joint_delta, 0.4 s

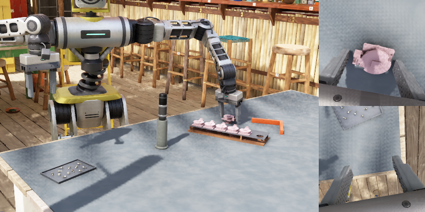R joints 98 58 -86 108 -83 98 33, 419 -253 247, 0 0 -100, 32 -95 0, 64. L joints 78 98 -109 103 -107 67 126, 256 554 33, -9 19 -98, -91 -42 0, 71. Torso joints 391. Base. Camera 1734 -404 589, -88 37 -29, 38 92 2

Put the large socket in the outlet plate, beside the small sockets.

L513540491420722423286500 B500500500
